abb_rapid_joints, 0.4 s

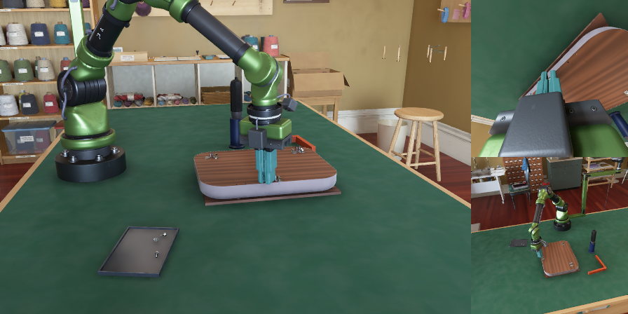R joints 48 39 16 89 -23 61 81, 395 -269 57, 6 7 -100, -78 63 0, 5. Camera 200 -1078 375, 15 94 -32, 99 -16 -1
MoveAbsJ [47.5,39.2,15.7,89.5,-22.6,60.9,81.2], vmax, fine, tool0;
g_MoveTo 5.3;

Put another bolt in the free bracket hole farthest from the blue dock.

MoveAbsJ [47.3,39.7,15.6,89.2,-22.6,60.6,81.4], vmax, fine, tool0;
g_MoveTo 5.0;
